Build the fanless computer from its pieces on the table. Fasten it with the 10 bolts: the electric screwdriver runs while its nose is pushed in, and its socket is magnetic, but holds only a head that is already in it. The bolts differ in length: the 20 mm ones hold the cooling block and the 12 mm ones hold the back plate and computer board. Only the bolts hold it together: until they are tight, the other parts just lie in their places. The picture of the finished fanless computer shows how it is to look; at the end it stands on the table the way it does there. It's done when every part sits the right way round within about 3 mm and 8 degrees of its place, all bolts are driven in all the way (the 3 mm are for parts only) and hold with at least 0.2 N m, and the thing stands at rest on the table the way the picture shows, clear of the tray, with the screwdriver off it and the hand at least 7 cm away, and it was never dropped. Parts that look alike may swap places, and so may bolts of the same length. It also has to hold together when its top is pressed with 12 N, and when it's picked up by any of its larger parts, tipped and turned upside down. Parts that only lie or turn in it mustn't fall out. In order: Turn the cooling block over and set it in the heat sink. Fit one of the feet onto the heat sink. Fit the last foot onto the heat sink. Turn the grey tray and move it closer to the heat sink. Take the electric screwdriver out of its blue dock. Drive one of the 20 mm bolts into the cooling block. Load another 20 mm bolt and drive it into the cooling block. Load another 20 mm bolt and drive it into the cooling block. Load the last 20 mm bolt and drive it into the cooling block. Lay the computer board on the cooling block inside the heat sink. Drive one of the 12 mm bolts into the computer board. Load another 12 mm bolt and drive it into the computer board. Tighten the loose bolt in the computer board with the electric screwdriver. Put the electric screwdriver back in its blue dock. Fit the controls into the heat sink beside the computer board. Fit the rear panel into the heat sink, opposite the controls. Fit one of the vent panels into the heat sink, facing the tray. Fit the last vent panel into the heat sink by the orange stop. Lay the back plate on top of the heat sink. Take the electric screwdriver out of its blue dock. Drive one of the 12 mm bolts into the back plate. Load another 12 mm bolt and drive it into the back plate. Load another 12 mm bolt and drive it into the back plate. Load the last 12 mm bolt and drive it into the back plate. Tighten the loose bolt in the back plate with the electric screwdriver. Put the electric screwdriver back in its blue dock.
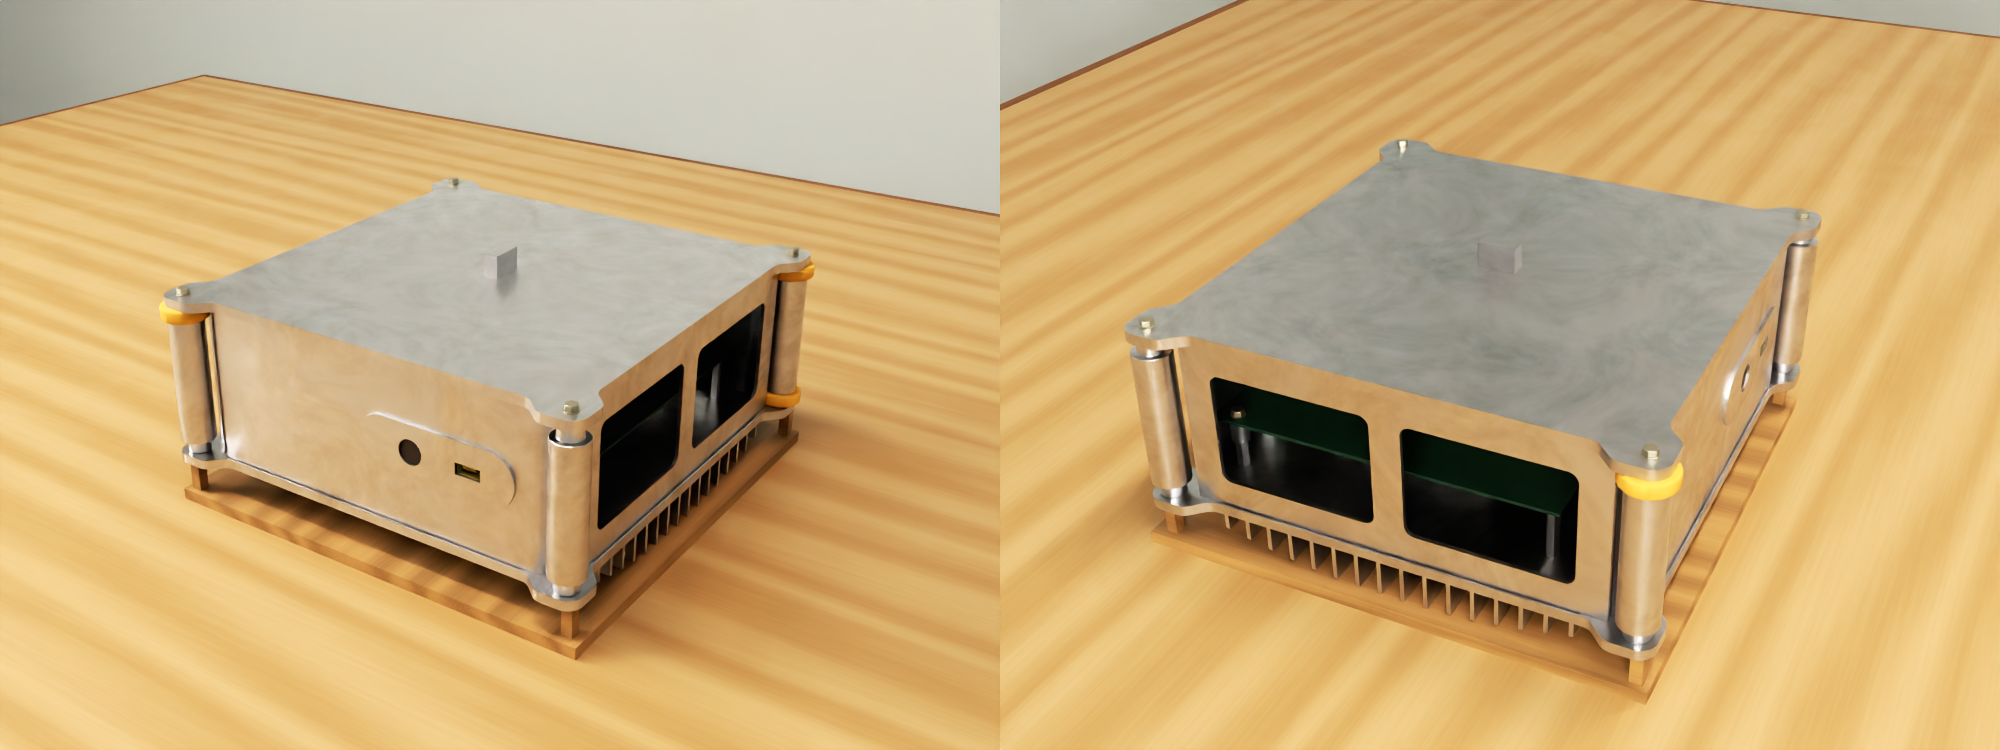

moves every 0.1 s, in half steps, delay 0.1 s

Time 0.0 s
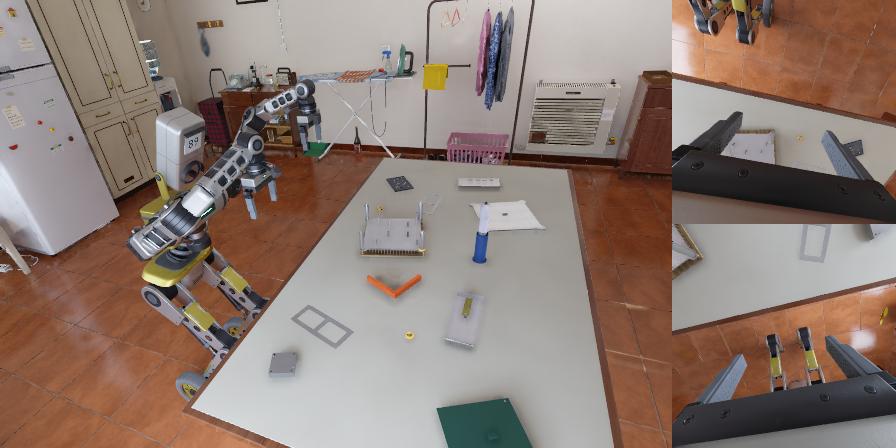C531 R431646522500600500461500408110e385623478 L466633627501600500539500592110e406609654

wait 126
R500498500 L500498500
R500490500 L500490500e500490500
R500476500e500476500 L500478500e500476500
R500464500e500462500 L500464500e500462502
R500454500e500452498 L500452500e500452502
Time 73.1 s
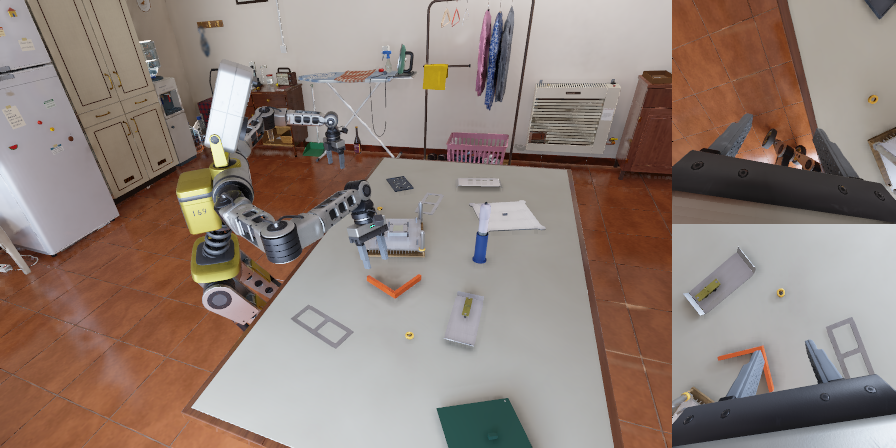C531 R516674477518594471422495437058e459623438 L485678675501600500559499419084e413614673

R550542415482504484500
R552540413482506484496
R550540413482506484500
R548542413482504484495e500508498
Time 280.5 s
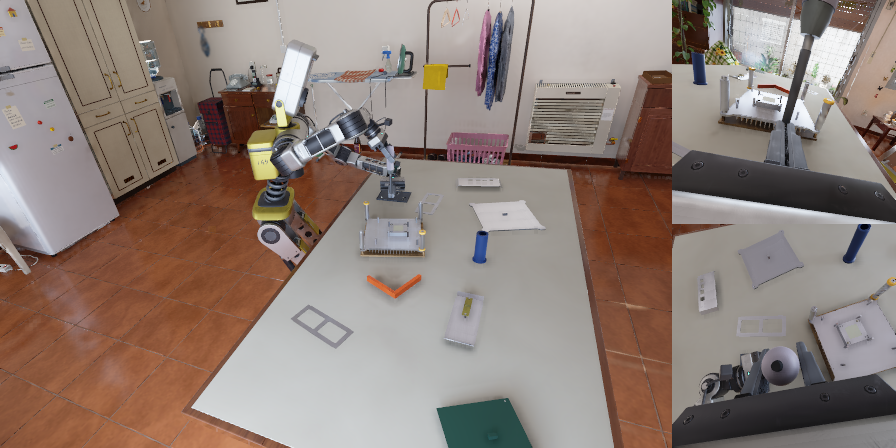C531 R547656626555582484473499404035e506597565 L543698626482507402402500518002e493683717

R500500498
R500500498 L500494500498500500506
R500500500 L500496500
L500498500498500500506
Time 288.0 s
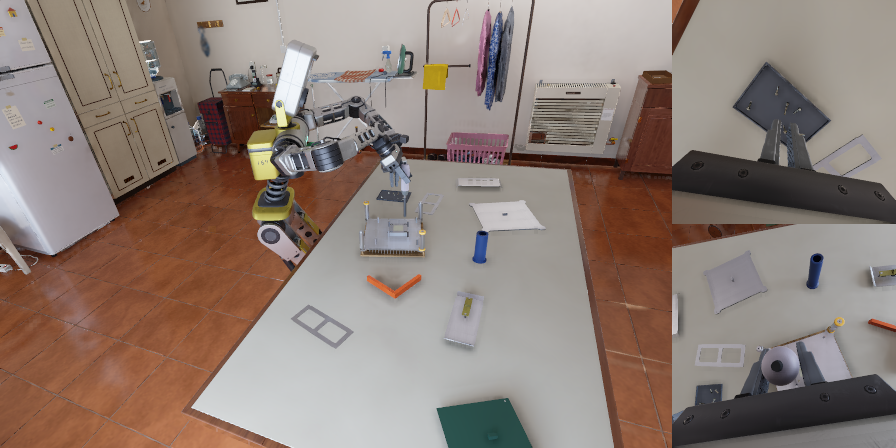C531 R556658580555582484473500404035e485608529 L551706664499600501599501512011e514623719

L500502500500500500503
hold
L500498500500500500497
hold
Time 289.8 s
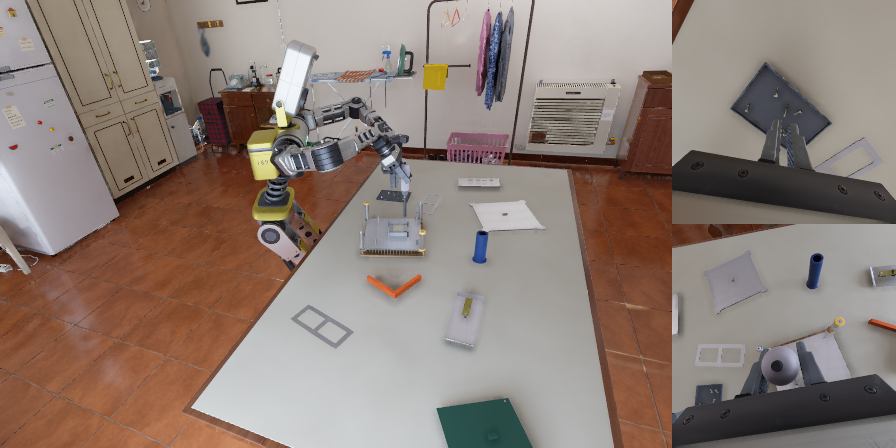C531 R556658580555582484473500404035e485608529 L551707664499600501599501512010e514624719

L500500500500500500497
hold
hold
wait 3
L500500500500500500503
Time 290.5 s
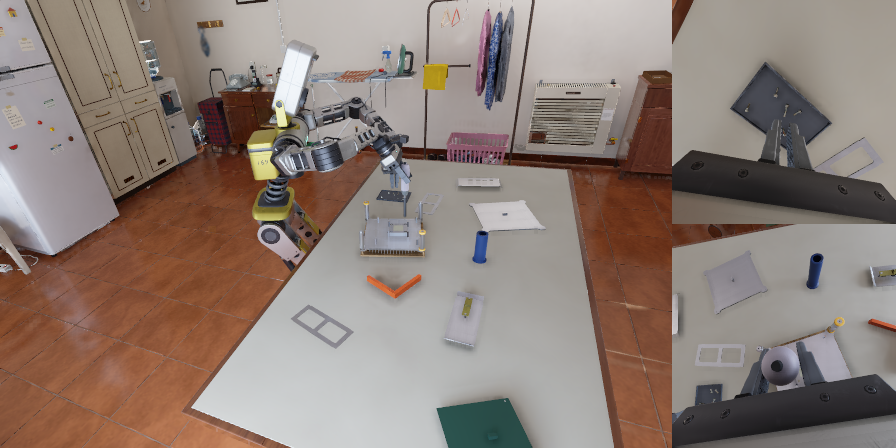C531 R556658580555582484473500404035e485608529 L551707664499600501599501512010e514624718

L500500500500500500503
L500502500500500500497
R500500500 L498506502
R500502500 L498510504
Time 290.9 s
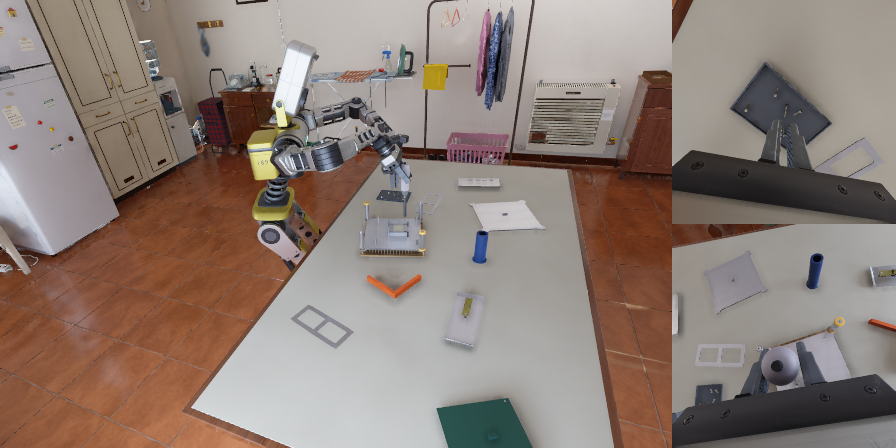C531 R556658580555582484473500404035e485608529 L551707664499600501599501512010e514624718

R500502500 L500510504
R500502500 L500510502
R500502500 L500510502
R500502500 L500512502500500500503
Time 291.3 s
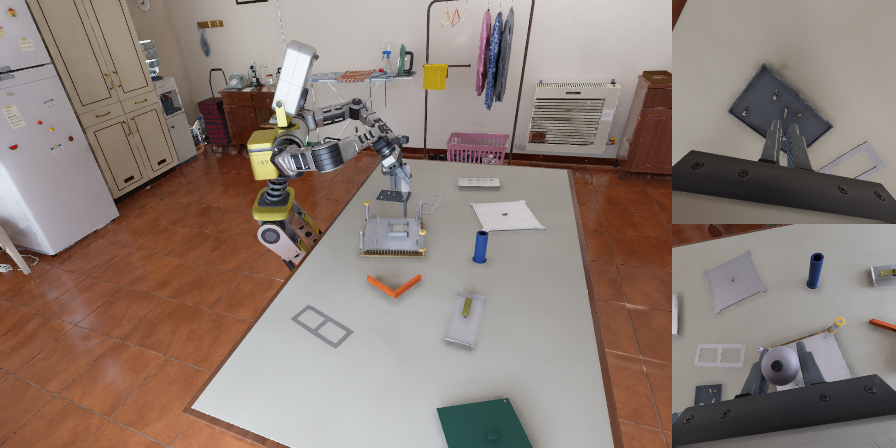C531 R556659580555582484473500404035e485609529 L551709664499600501599501512010e514625719

R500502502 L500512502500500500503
R500502502 L498512502500500500497
L500512502
R500502500 L500510502
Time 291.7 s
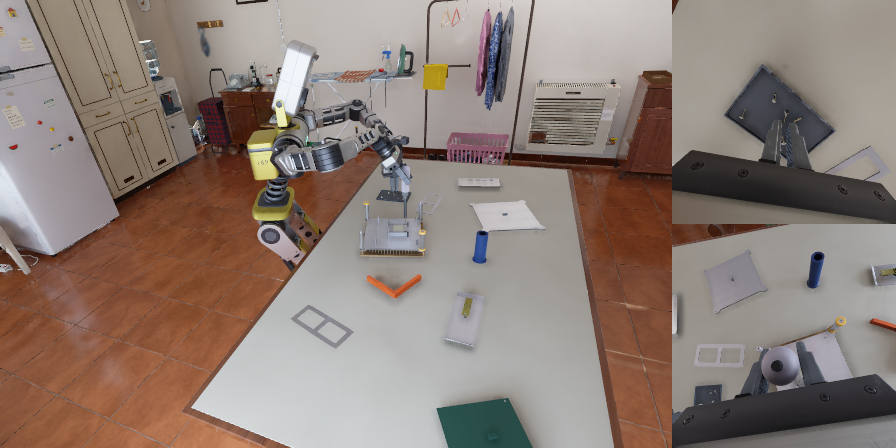C531 R556660580555582484473500404035e486609529 L551712665499600501599501512009e515627718

L500510502
R498502500 L500512502
L500512502
R500502500 L500510500
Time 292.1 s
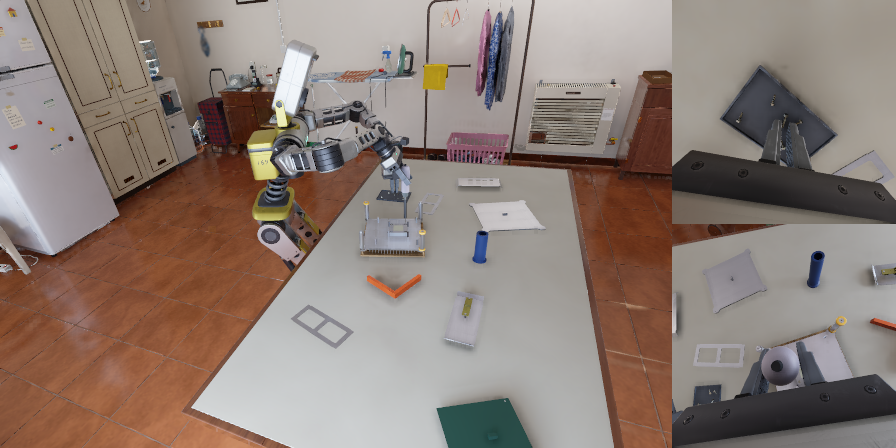C531 R556660580555582484473500404035e486609529 L551714665499600501599501512009e515628718

R502504500 L500510500
R500504500 L500512500
R500504500 L500512500
R500506500 L498510498
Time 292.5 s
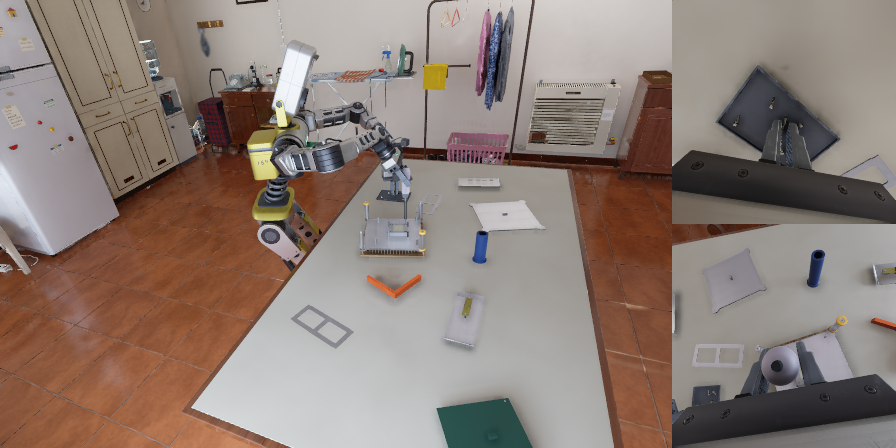C531 R556662580555582484473499404035e486609529 L551717665499600501599501512009e515630718

R500506500 L498508500
R500506500e500496500
R500504500 L498506500498500500497
R500500502
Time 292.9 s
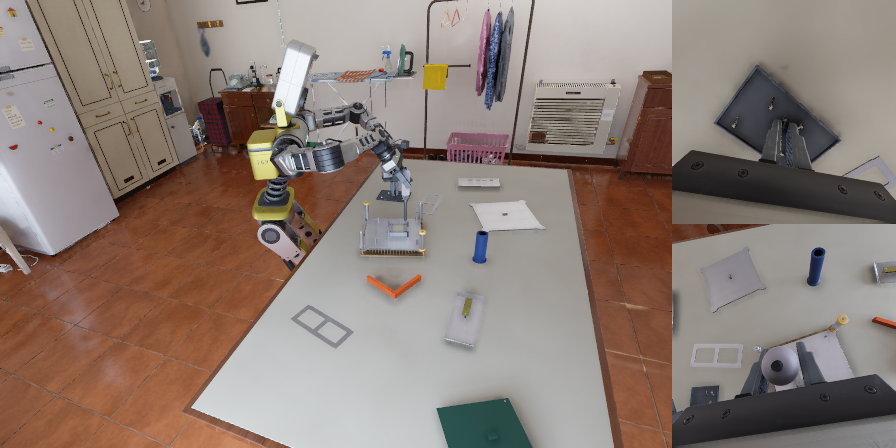C531 R556663580555582484473500404035e486610529 L552717665499600500599500512009e515630718

R500500502 L498506500500500500497
R500500500
R500502500
hold
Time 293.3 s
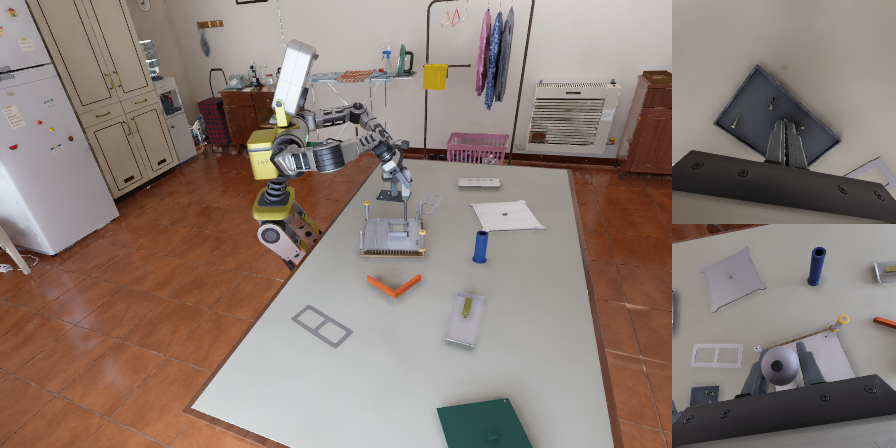C531 R556664580555582484473500404035e487609529 L551718665500600500599500512002e515630718

R500502502
R500502500 L498504500500502502506
R500504500
R498506500
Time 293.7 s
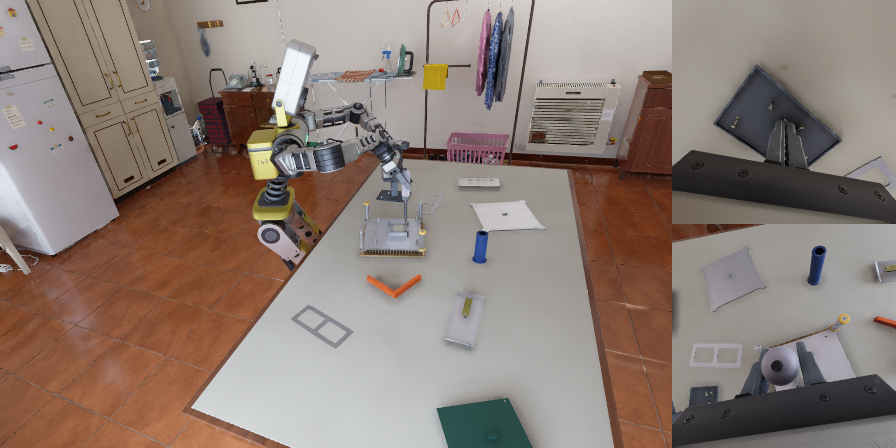C531 R556664580555582484473500404035e487610529 L551718665499600500599501512002e515630718

R498508500
R500510500
R500510500
R500508500
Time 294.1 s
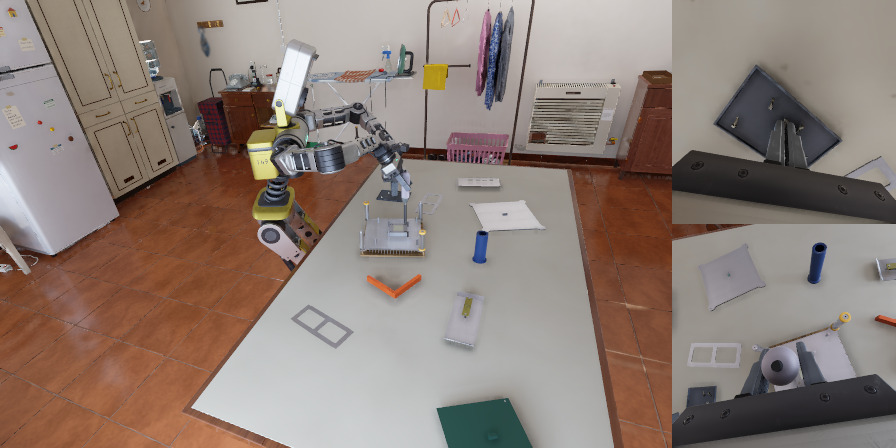C531 R556667580555582484473499404035e487610529 L551718665499600500599501511002e515630718

R498506500
R498508500
R498512498
hold
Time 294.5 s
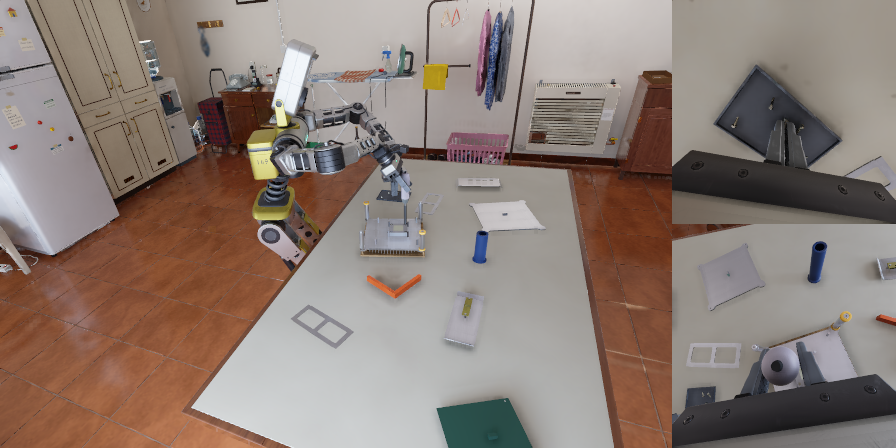C531 R556667580555582484473500404035e487611529 L551718665499600500599501511002e515630718

hold
R500510500
hold
hold
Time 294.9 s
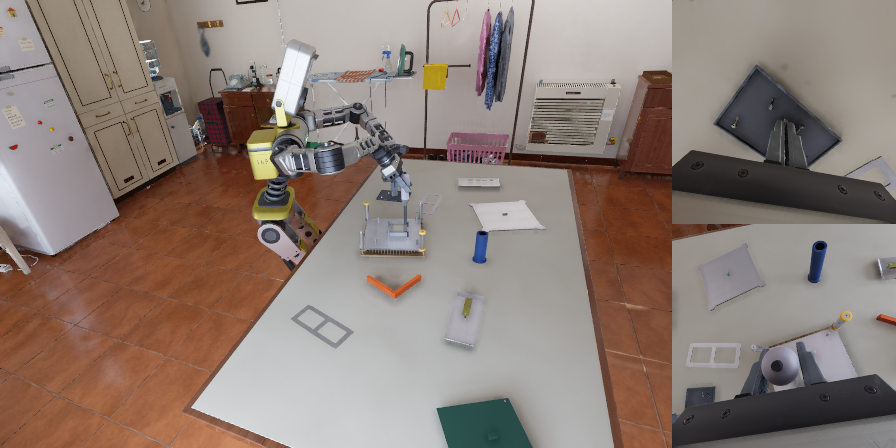C531 R556668580555582484473500404035e487611529 L551718665499600500599501511002e515630718

R500510500
hold
hold
hold
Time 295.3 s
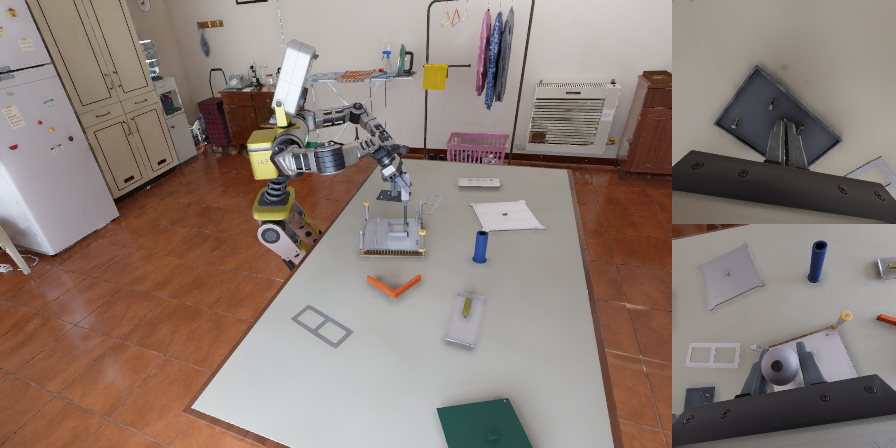C531 R556668580555582484473500404035e487611529 L551718665499600500599501511002e515630718

hold
R500510500
hold
hold
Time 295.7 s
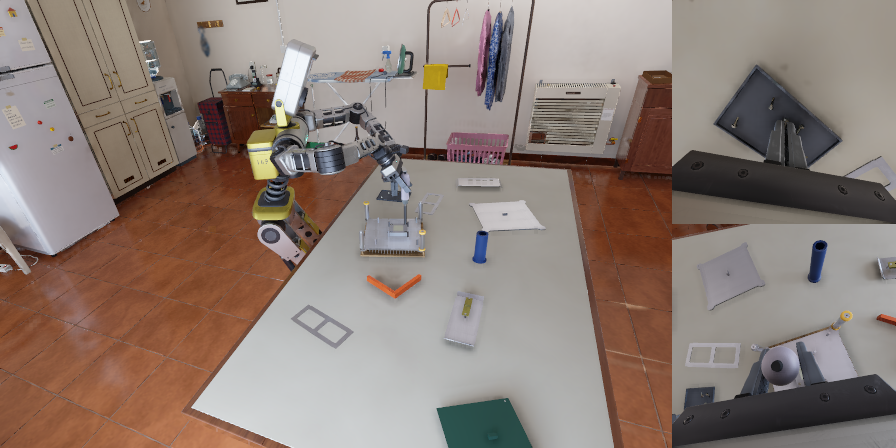C531 R556668580555582484473499404035e487611529 L551718665499600500599501511002e515630718

hold
R500510500
hold
hold
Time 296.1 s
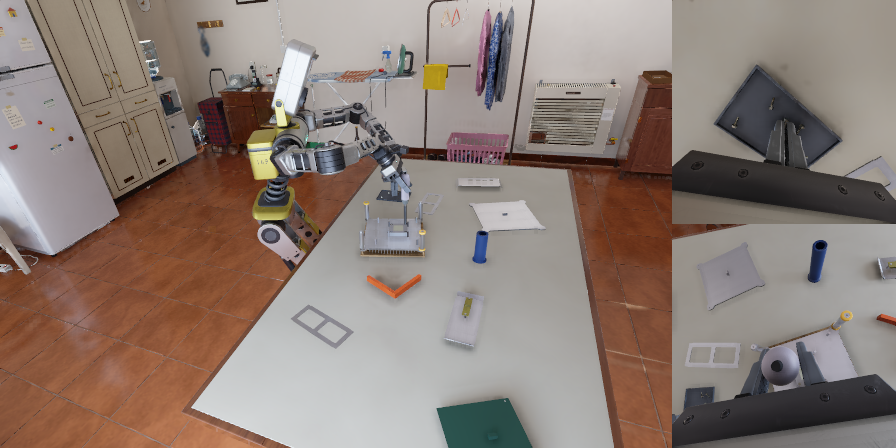C531 R556668580555582484473499404035e487611529 L551718665499600500599501511002e515630718

hold
hold
R502510500
hold
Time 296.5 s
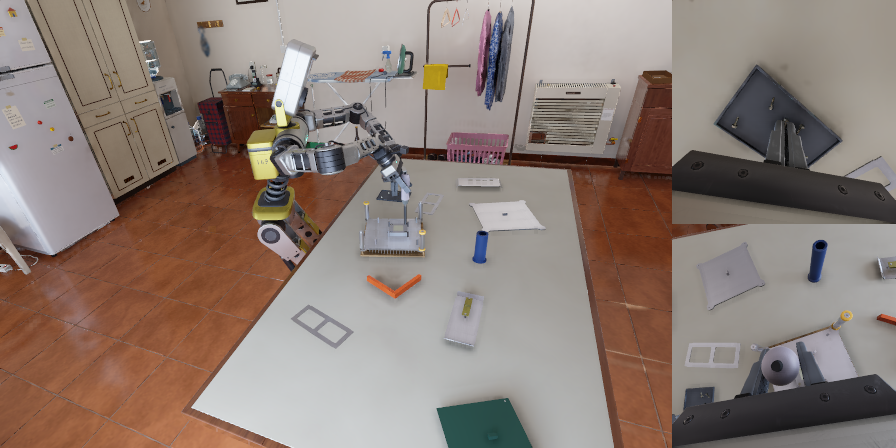C531 R556668580555582484473499404035e487611529 L551718665499600500599501511002e515630718

hold
hold
hold
hold
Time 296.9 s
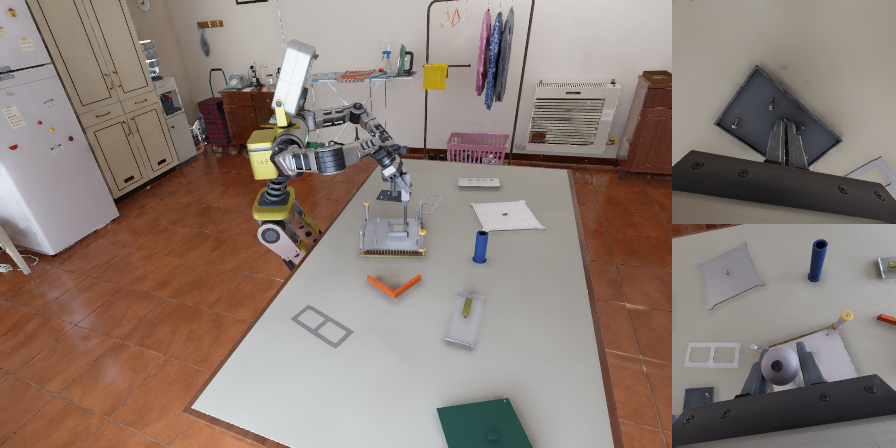C531 R556669580555582484473499404035e488611529 L551718665499600500599501511002e515630718

hold
hold
R500508500
hold
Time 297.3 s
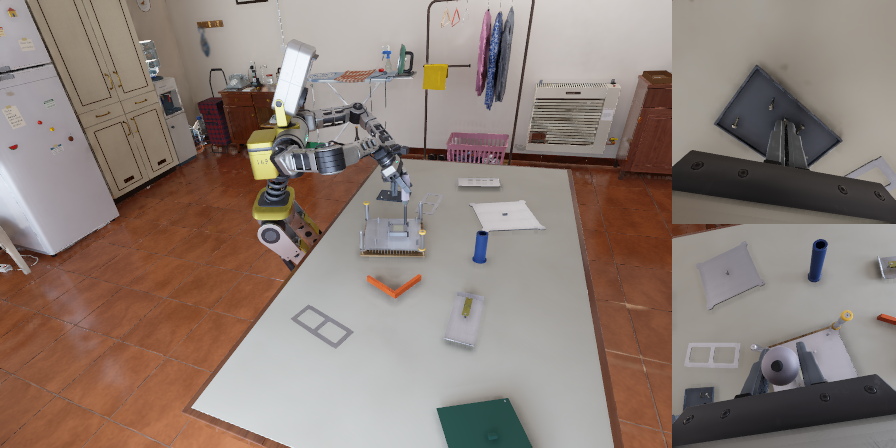C531 R556669580555582484473499404035e488611529 L551718665499600500599501511002e515630718

hold
R500508498
hold
R500510500
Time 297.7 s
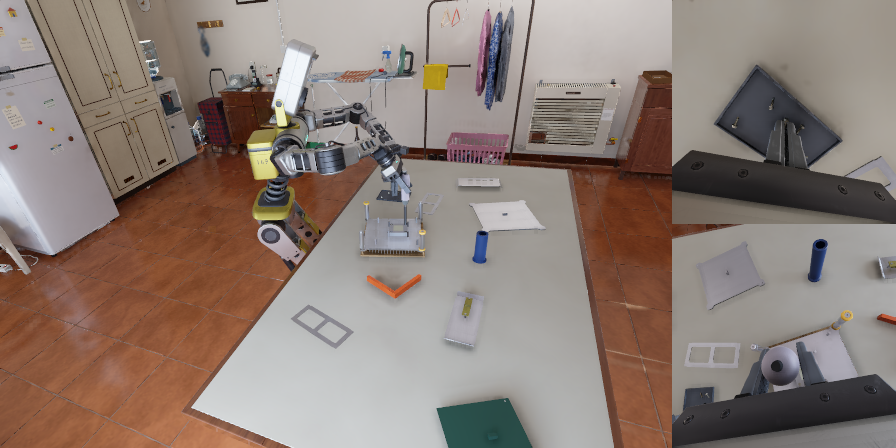C531 R556669580555582484473500404035e487612529 L551718665499600500599501511002e515630718

hold
hold
hold
R500510500
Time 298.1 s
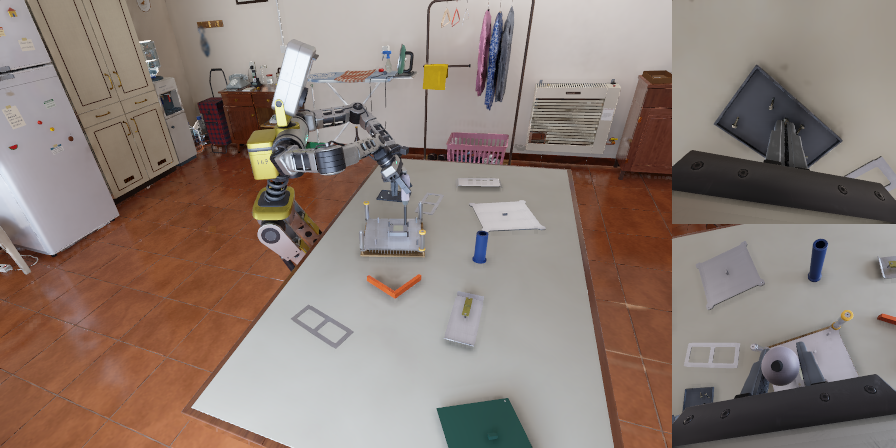C531 R556669580555582484473499404035e488612529 L551718665499600500599501511002e515630718

hold
hold
hold
hold
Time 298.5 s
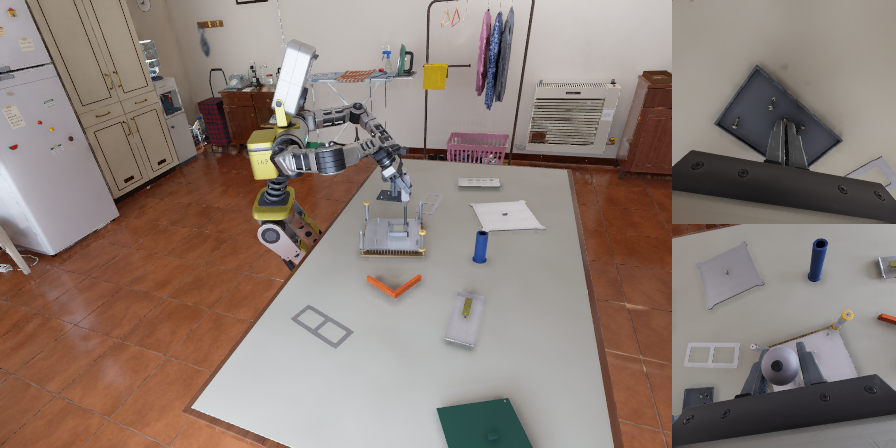C531 R556669580555582484473499404035e488612529 L551718665499600500599501511002e515630718

hold
hold
R500510498
hold
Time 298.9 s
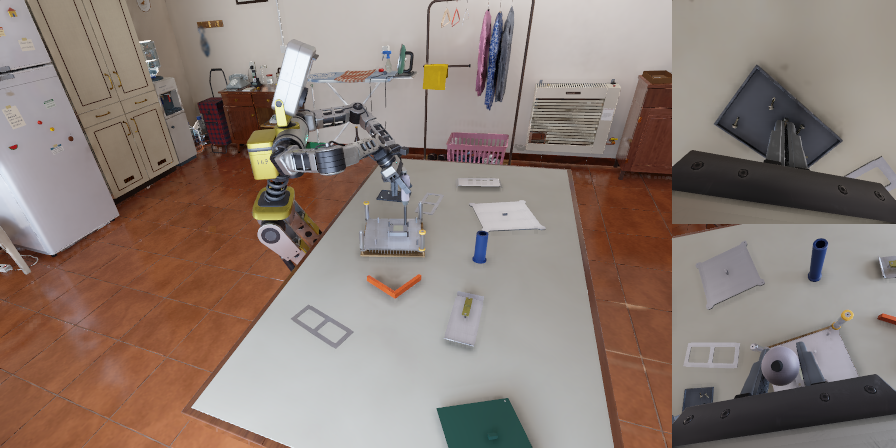C531 R556669580555582484473499404035e488612529 L551718665499600500599501511002e515630718

hold
hold
hold
hold
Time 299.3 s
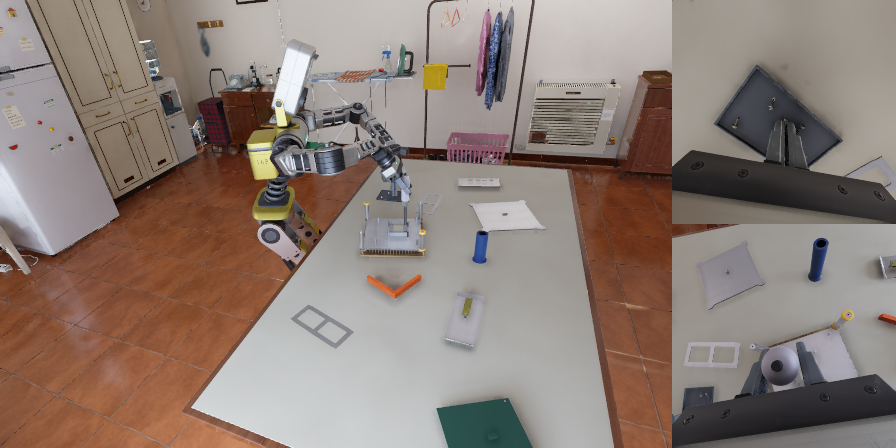C531 R556669580555582485474500404035e487612529 L551718665499600500599501511002e515630718

R502510500
hold
R500510500
hold
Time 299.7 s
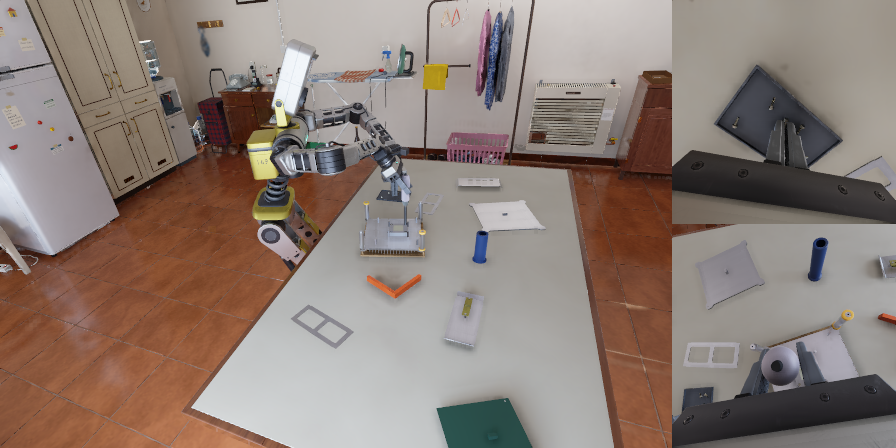C531 R556670580555582484473499404035e488612529 L551718665499600500599501511002e515630718

hold
R500510498
hold
hold
hold
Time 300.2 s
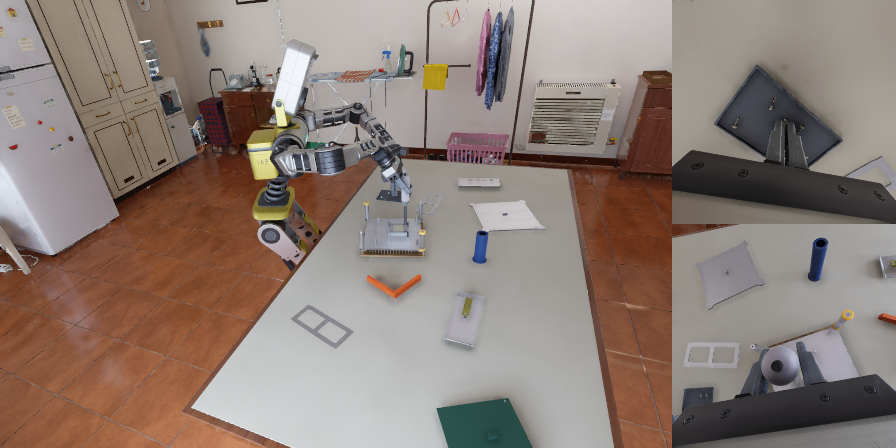C531 R556670580555582484473500404035e487612529 L551718665499600500599501511002e515630718

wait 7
R500504500 L500492500
R498490500 L500472500
R498470500 L499452492496506500500
R496448502 L494440482490520501500
R492434523 L492448477484538499500
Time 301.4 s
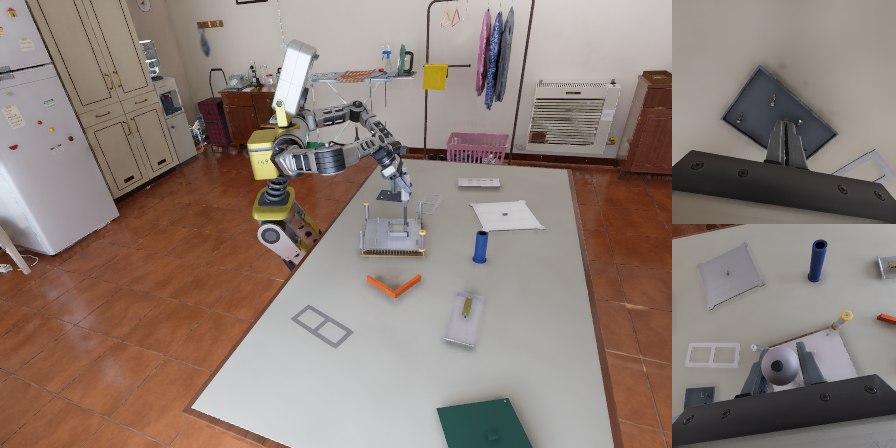C531 R556667580555582484473500404035e487611529 L551713665499600499600501510002e514628719

R489442553e517460531 L494474476476558498500
R485454576 L494496478470568497500
R482462584 L494500480465570493500
R480466586 L496498478465570489500
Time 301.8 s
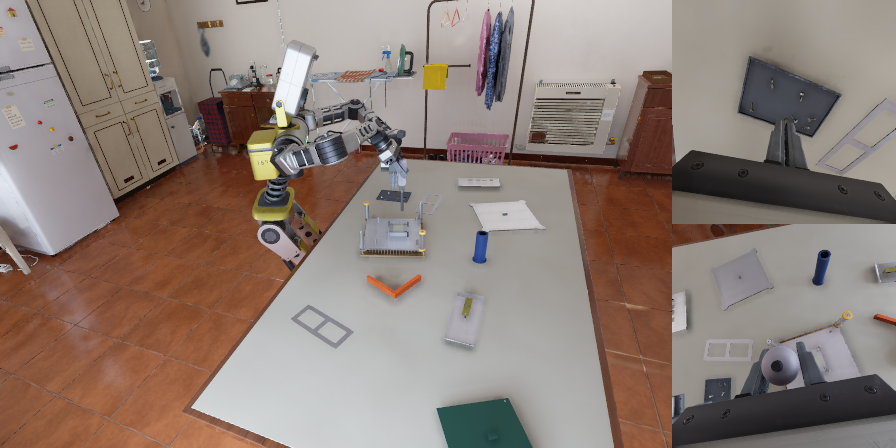C531 R554655590555582484473499404035e490604535 L550706660496598483596499471002e512628725

R478468588 L496498478464568485500
R480468588e531462569 L496498478464568479500
R482468588 L496496480464566475500
R485480578 L496494478463564471500
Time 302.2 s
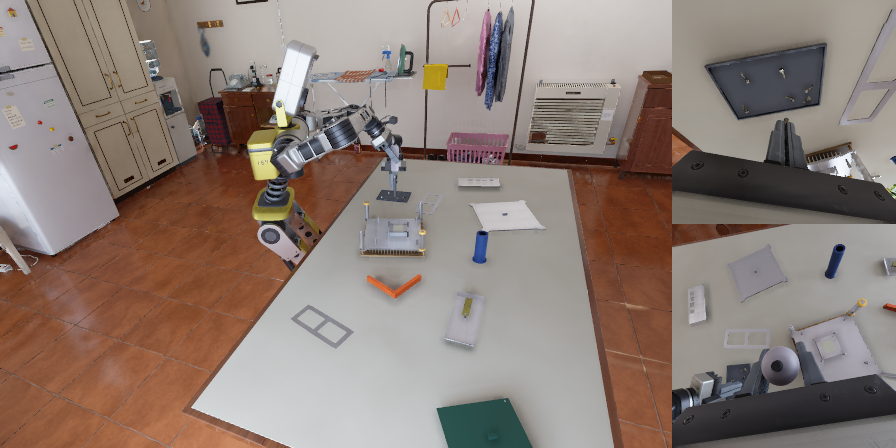C531 R549648609555582484473499404035e498596549 L549705655492591460568476431002e509636731

R488506561 L496496478463562467500
R494526541 L496496478463560465500
R498532518 L496494482460556462500
R500524502 L496494482460554458500
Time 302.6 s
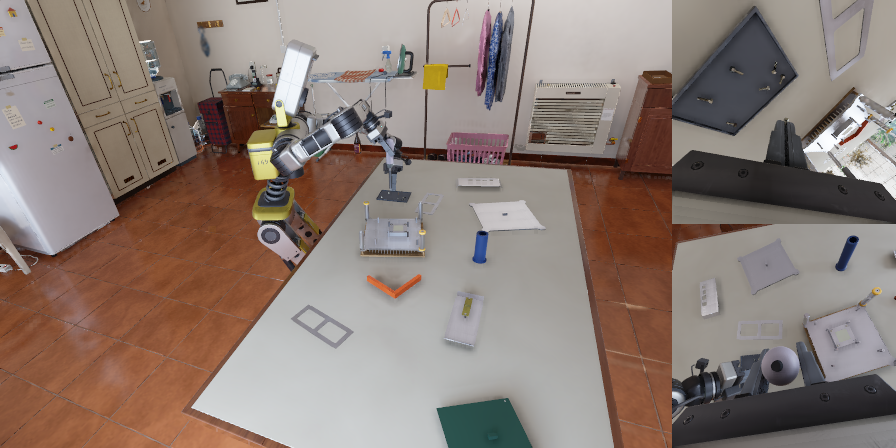C531 R547648622555582484473499404035e503594561 L548704650489579440523444421002e506645734

R500510498 L496496480460552456500
L496496480459548452500
L494494482459544450500
L495494484459542448500
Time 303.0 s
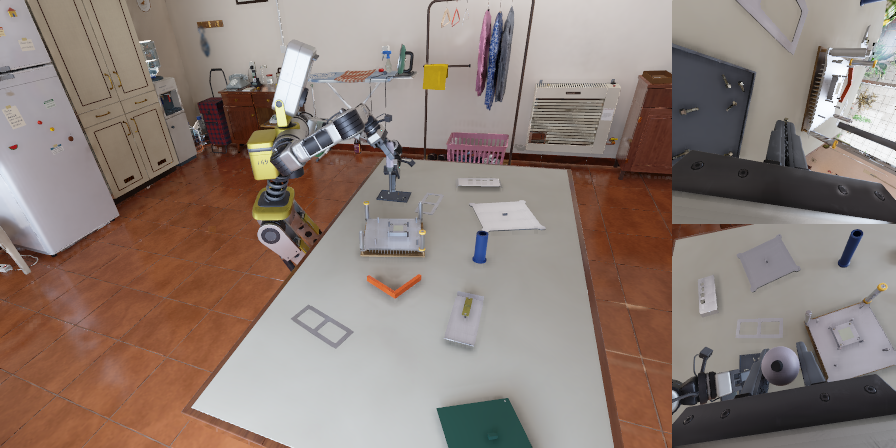C531 R547652623555582484473500404035e504595561 L547703646486563423473423442002e502656735

L494494482459538444500
L496494480456534442500
L496492482456530440500
L497494484458526440500
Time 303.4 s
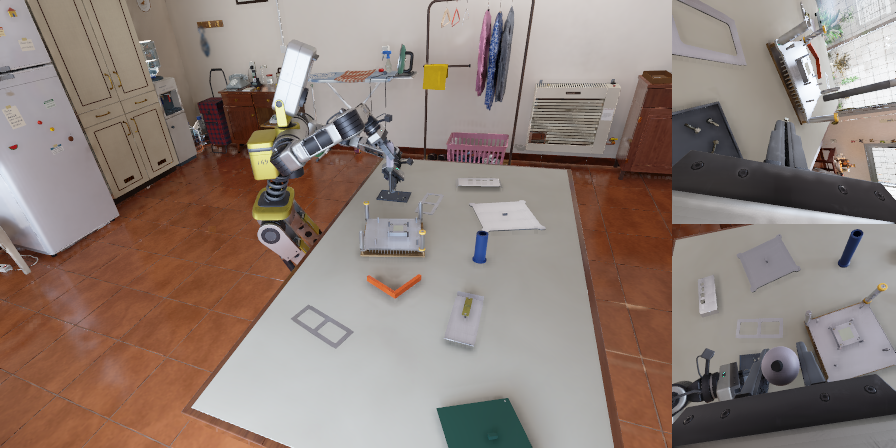C531 R547652623555582484473500404035e504595561 L546701642484542411431431480002e498666733

L497494484458522438500
L496492482456518436500
L496492478456514436500
L493492467465510445500
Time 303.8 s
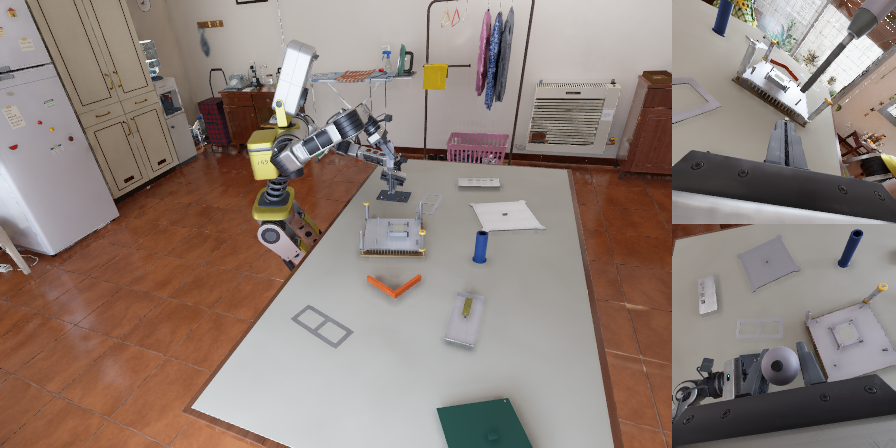C531 R547652623555582484473500404035e504595561 L546699639483520403406468510002e494676728

L491492447477506464500
L491494443488502481500
L492496457
L496498474
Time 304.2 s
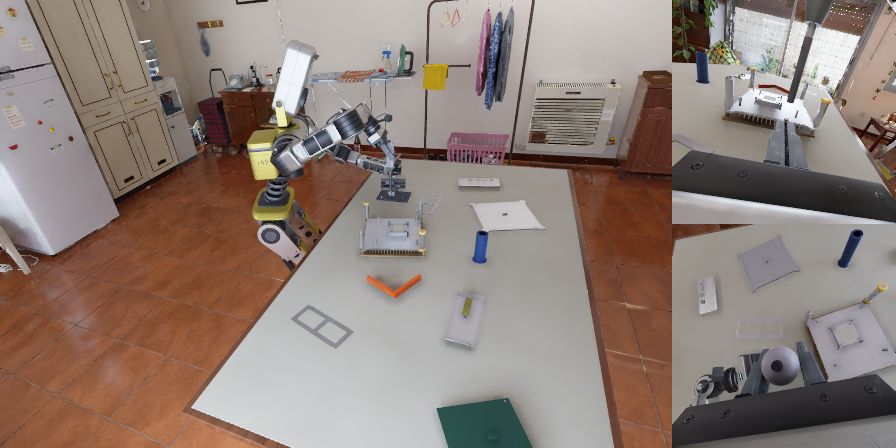C531 R547652623555582484473500404035e504595561 L544698629482506402402499518002e493682719

L497498488500500500500
L500500498
hold
hold
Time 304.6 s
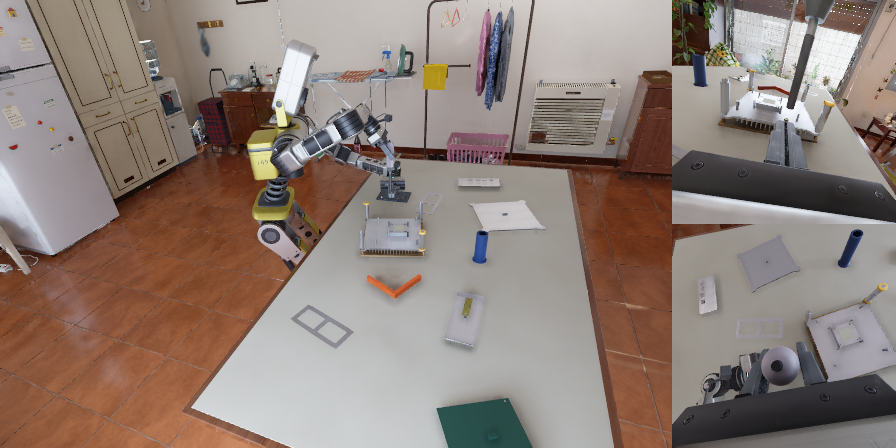C531 R547652623555582484473500404035e504595561 L543697626482506402402500518002e493682717

hold
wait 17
R500500502
R501500506
R503500510
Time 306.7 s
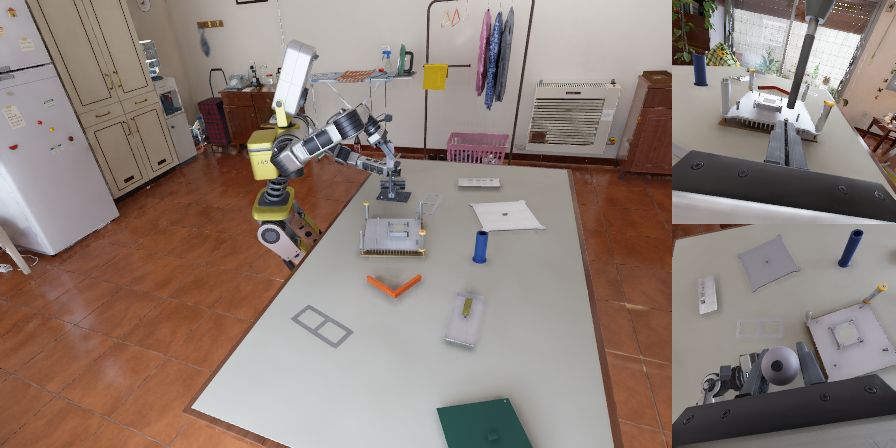C531 R547652623555582484473500404035e504595561 L544698626482506402402500518002e493682717

R503500512
R503502512
R503508510
R503512506
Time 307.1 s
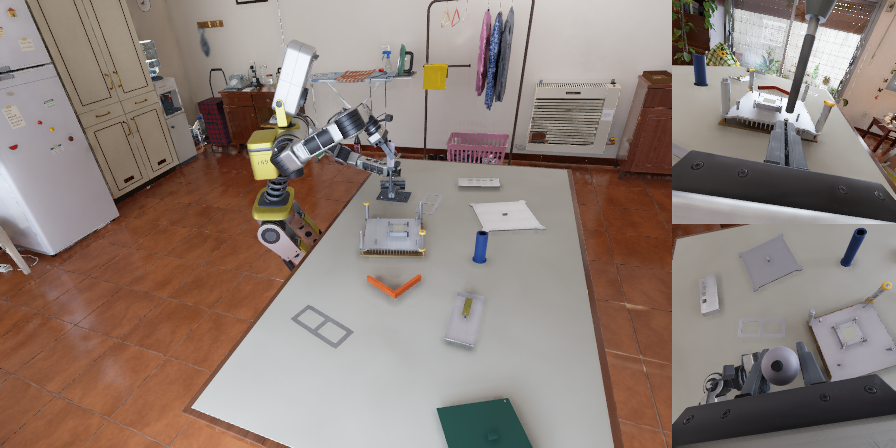C531 R548652625555582484473499404035e505595564 L544698626482506402402500518002e493682717

R500510502
R500506500
R498506500
R498508500
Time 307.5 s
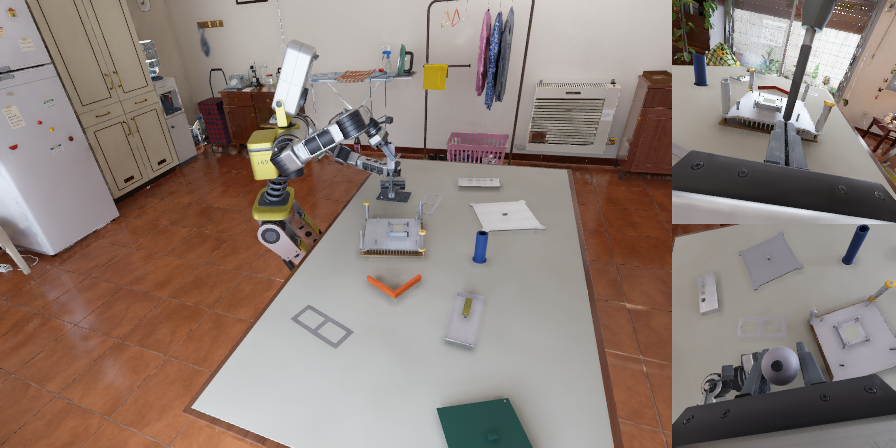C531 R548655626555582484473499404035e506596564 L544698626482506402402500518002e493682717

R498512500
R498512498
R498512498
R500512498
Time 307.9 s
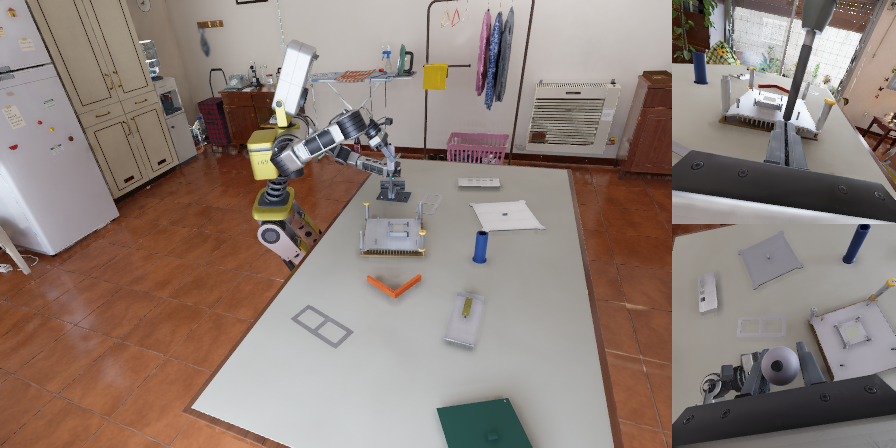C531 R548656626555582484473500404035e506597564 L544698626482507402402500518002e493682717

hold
hold
R500504498
R500500500500500500500
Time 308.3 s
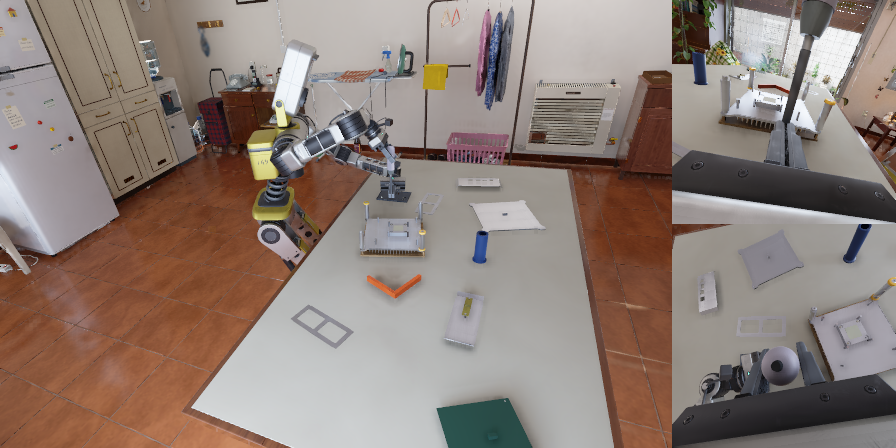C531 R548656626555582485474500404035e506597564 L544698626482507402402500518002e493682717

R500498500
R500498500
Re496494500
hold
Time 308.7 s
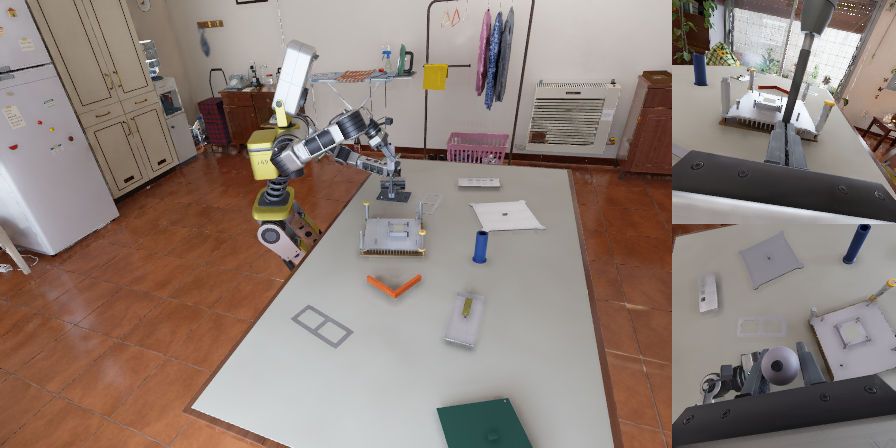C531 R548655626555582485474500404035e506597564 L544698626482506402402500518002e493682717

hold
hold
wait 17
L500498500498500500515
L500498500498500500509
